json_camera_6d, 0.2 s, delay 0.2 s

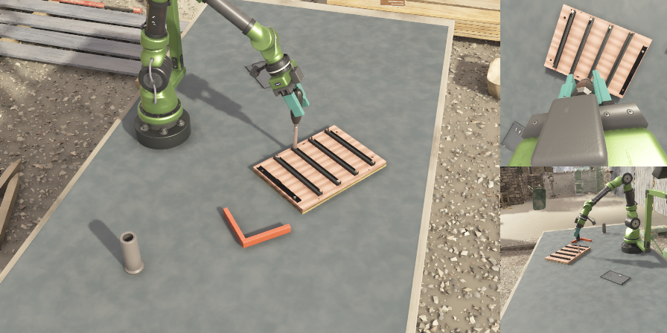R 138 -162 1738, 46 77 45, -36 62 -70, 34. Camera 1203, -2 -75 -66
{"arm": {"position": [0.138, -0.162, 1.738], "rotation": [0.813, -0.159, -0.561, -0.358, 0.623, -0.695], "gripper": 0.034}}

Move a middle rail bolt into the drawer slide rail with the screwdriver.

{"arm": {"position": [0.139, -0.161, 1.736], "rotation": [0.812, -0.155, -0.562, -0.357, 0.629, -0.690], "gripper": 0.000}}
